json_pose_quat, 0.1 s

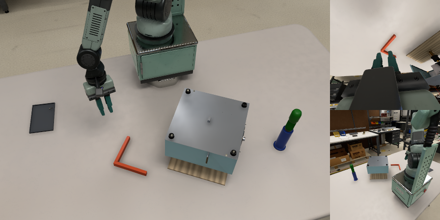R 300 -292 182, 26 6 -96, -19 98 1, 20. Camera 1046 -285 1085, -60 17 -78, 27 96 0
{"arm": {"position": [0.300, -0.292, 0.182], "rotation": [0.132, -0.093, 0.987, 0.017], "gripper": 0.020}}

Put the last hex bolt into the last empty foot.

{"arm": {"position": [0.261, -0.336, 0.164], "rotation": [0.073, 0.059, 0.996, -0.003]}}
